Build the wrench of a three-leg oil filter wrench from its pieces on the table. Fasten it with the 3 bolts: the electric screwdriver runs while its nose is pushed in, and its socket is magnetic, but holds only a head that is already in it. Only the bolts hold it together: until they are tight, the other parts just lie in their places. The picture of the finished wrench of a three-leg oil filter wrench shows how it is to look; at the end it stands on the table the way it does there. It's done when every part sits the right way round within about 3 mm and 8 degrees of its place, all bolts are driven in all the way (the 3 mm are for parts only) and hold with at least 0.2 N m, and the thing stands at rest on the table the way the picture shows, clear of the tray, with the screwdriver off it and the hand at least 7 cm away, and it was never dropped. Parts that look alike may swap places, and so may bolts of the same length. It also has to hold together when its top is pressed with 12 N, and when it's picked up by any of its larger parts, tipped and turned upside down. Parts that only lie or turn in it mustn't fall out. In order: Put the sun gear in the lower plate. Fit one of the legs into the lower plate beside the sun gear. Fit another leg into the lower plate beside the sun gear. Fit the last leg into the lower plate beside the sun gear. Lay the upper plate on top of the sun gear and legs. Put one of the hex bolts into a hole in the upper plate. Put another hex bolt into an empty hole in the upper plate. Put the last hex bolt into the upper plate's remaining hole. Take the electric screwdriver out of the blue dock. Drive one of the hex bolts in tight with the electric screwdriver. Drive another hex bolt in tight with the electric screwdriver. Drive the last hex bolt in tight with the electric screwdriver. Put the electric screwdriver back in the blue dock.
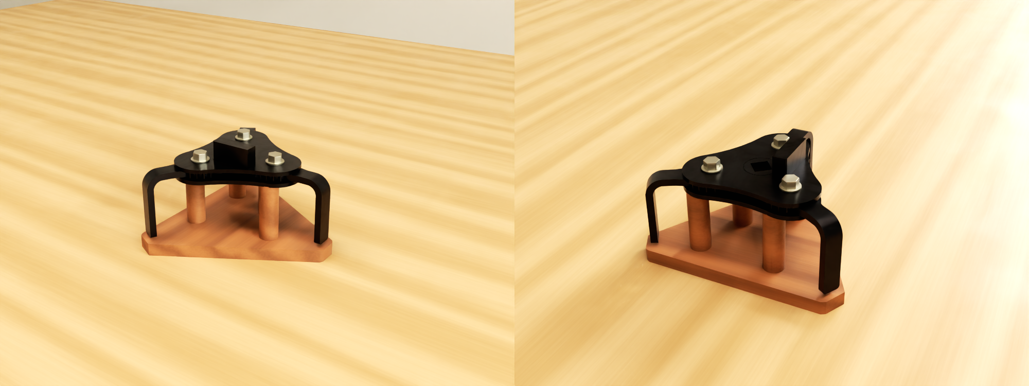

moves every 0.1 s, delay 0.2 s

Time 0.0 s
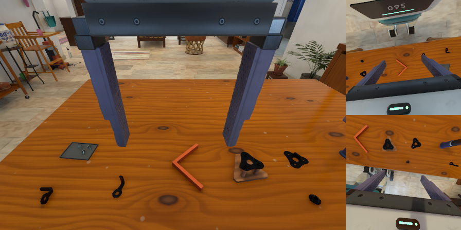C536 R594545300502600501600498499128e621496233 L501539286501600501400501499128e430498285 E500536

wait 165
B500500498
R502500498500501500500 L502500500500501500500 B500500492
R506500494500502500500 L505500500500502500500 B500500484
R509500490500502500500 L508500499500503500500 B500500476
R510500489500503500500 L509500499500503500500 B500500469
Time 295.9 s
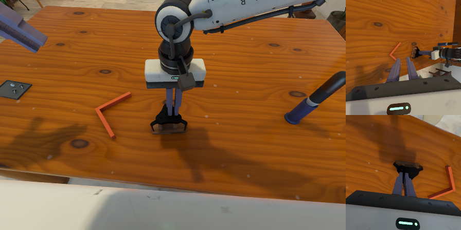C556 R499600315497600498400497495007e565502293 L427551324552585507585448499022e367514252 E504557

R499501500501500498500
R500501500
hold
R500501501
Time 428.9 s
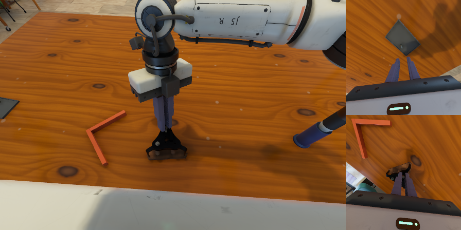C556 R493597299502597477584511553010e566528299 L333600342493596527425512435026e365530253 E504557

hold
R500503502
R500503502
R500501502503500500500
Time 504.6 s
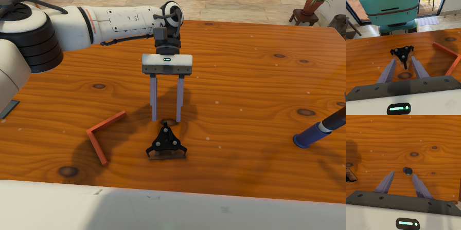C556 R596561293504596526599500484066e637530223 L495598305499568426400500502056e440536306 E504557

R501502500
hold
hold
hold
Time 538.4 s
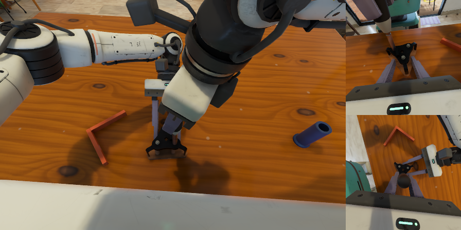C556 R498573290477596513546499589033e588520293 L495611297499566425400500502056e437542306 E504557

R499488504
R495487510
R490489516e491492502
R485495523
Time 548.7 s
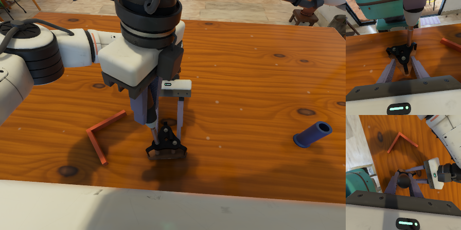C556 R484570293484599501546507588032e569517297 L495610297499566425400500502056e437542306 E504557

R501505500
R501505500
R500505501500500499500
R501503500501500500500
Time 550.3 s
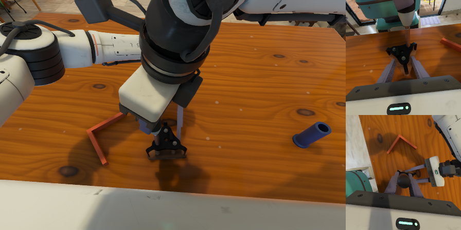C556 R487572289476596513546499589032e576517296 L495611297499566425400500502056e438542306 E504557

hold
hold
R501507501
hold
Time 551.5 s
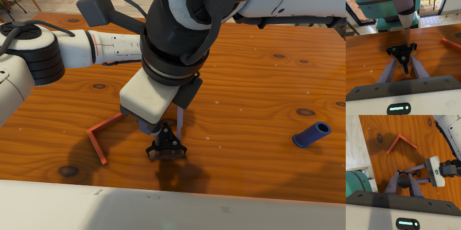C556 R487573289476596514546499589032e576517296 L495611297499566425400500502056e438542306 E504557

hold
hold
R500507501
R500507501
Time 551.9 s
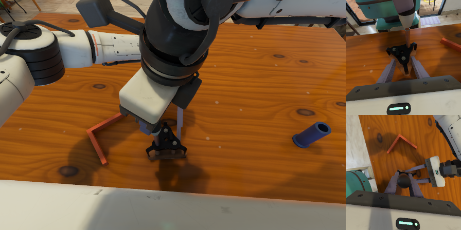C556 R487573289476596513546499589032e576518296 L495611297499566425400500502056e438542306 E504557

hold
hold
hold
hold
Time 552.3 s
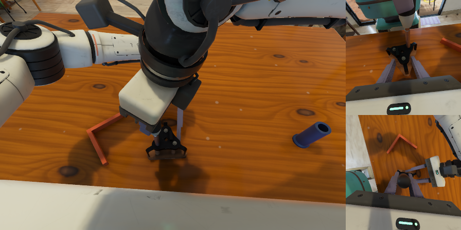C556 R487574289476596513546499589032e576517296 L495611297499566425400500502056e438542306 E504557

hold
hold
hold
hold
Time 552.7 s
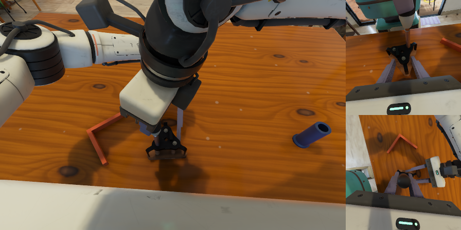C556 R487574289476596513546499589032e576518296 L495611297499566425400500502056e438542306 E504557

hold
hold
hold
hold
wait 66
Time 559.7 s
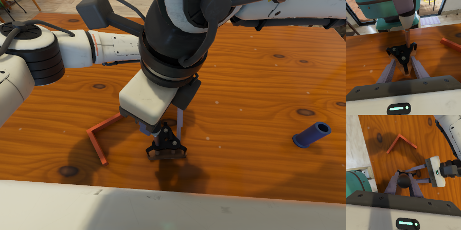C556 R487574289476596514546499589032e576517296 L495611297499566425400500502056e438542306 E504557

hold
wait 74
R501505501
R501498501
R501490501
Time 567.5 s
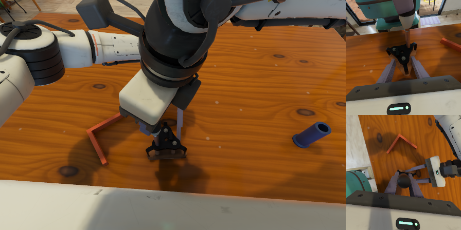C556 R487574289476596514546499589032e576518296 L495611297499566425400500502056e438542306 E504557

R501485501
R505479502500501499500
R518480503499506499500
R533484504499510499500
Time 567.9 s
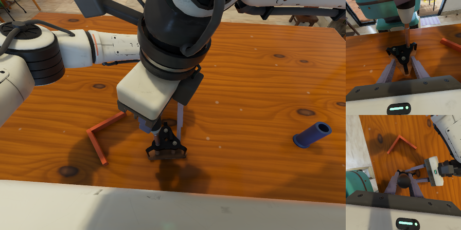C556 R487569289477596513546499589032e576514295 L495611297499566425400500502056e438542306 E504557

R543488505499513499500 L499508500
R547490506498515499500 L499504500
R550492506498515499500e542498478 L499499500
R551494505499515498500 L499494501
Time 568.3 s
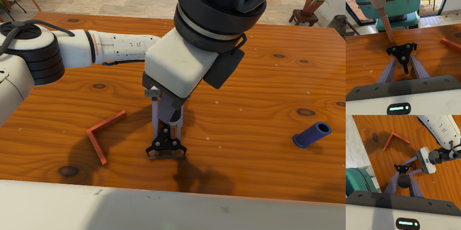C556 R502562291480597516560499580032e591513289 L495611296499566425400500502056e437542306 E504557

R551495503499516498500 L500487505
R550495503499516498500 L500482510
R549496504500516499500 L500478515501501500500
R548497504500516499500 L500476520502501500500
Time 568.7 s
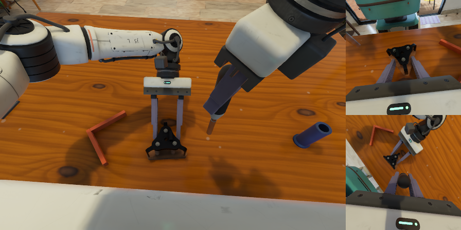C557 R525559293486597518577500563032e609514278 L495607298499567426400500502056e437539306 E504557

R550497503500515499500e530506465 L501474526507500500500
R551497504500515499500 L501473532513500500500
R550498503500516499500 L502472536518500499500
R549500503500516499500 L502473539521500499500
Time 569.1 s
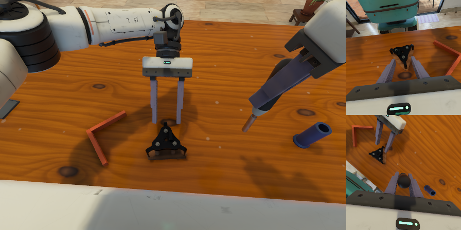C557 R547558295491597521590499543032e624518262 L495596308499573432400500502056e439530306 E504557

R549500503501516499500 L501473539521500500500
R551500503502516499500 L501474537520500500500e499469494
R551501503502515499500 L501480529516500499500
R549502503501515500500 L501487519511500499500
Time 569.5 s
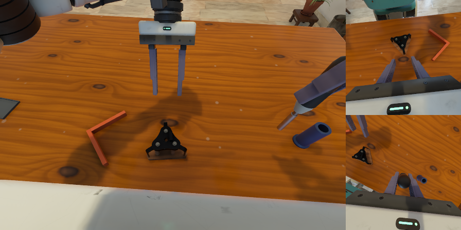C557 R569558296497597523598498520032e632523245 L496583326499590457400500502056e439517305 E504557

R547502504501515500500 L500494510505500500500
R544503504502514500500
R532504503502510499500
R518503502501506499500
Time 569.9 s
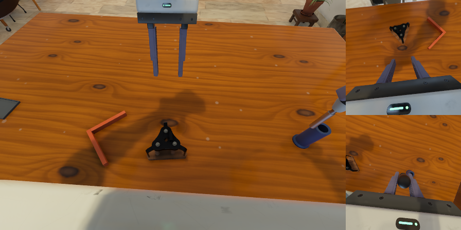C557 R590559298502597525600499497032e636528231 L496578333500595470400500502056e439513304 E504557

R509502501
R504502501500501500500
R502501500
R501499500
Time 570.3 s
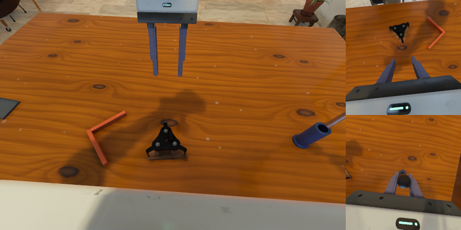C557 R598561299505596526599498489032e636529227 L496578333499595470400500502056e439513304 E504557

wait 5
R500500500
hold
hold
hold
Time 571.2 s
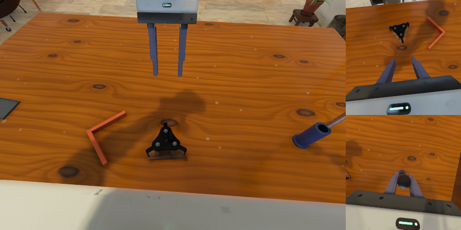C557 R598561299504596526599499489032e636529227 L496578333499595470400500502056e439513304 E504557

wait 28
R500505500
R500513501
R500518500
R499520500
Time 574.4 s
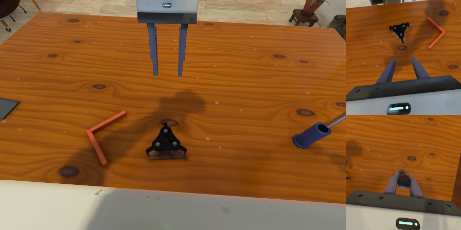C557 R599563299504596526599498489032e636530226 L496578333499595470400500502056e439513304 E504557

R500524500
R501528500
R501527500
R500523499
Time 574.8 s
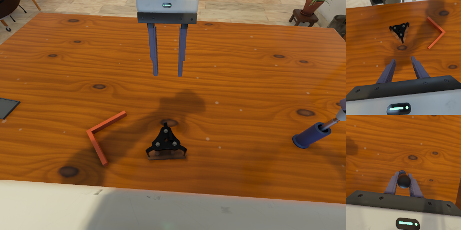C557 R599574299505596526599498489032e637531222 L496578333499595470400500502056e439513304 E504557

R500516499e500505495 L500500500
R500510499
R499508499
R499507499
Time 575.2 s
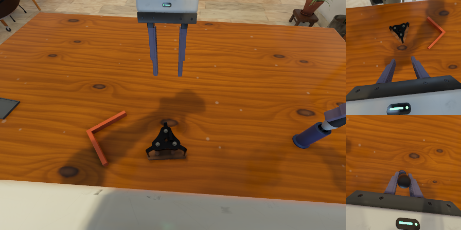C557 R599582299504596526599499489032e637532219 L496577333499595470400500502056e439513304 E504557

R500505499
hold
hold
hold
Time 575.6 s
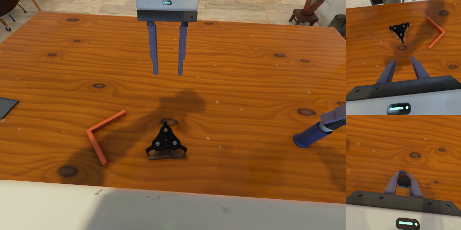C556 R599585299504596527599499489032e637532219 L496577333499595470400500502056e439513304 E504557

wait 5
R500502500500501500519
hold
hold
hold
hold
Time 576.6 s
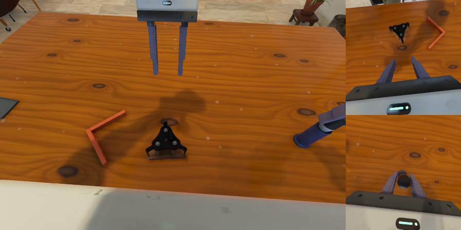C557 R598585299504596527599499488051e637532219 L496577333499595470400500502056e439513304 E504557

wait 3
R500497499
R500489496
R500478493
R499466491
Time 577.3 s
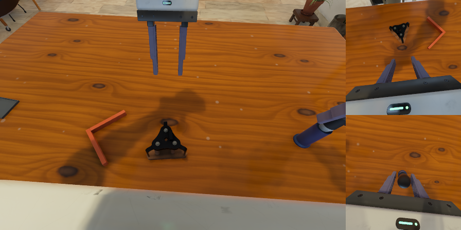C557 R598583298504596527599499488051e637532218 L496577333499595470400500502056e439513304 E504557

R498459489
R498455488
R498457488
R499467492
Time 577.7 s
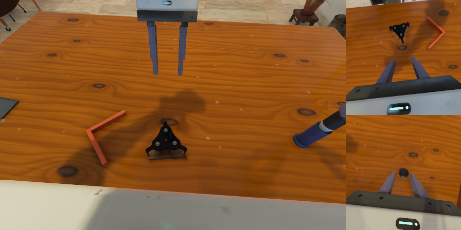C556 R598566293504596527599499488051e637530220 L496577333499595470400500502056e439513304 E504557

R500480496499500500500
R500492498
hold
hold
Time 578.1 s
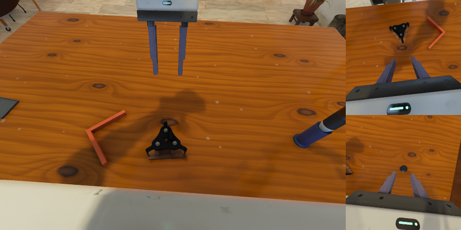C557 R598556291504596527599499488051e637529223 L496577333499595470400500502056e439513304 E504557

hold
hold
hold
hold
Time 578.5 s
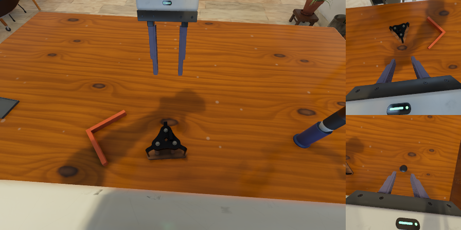C557 R598556291504596527599499488051e637529224 L496577333499595470400500502056e439513304 E504557

hold
hold
hold
hold
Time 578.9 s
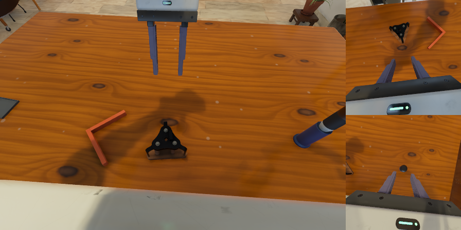C557 R598556291504596526599499488051e637529224 L496577333499595470400500502056e439513304 E504557

done
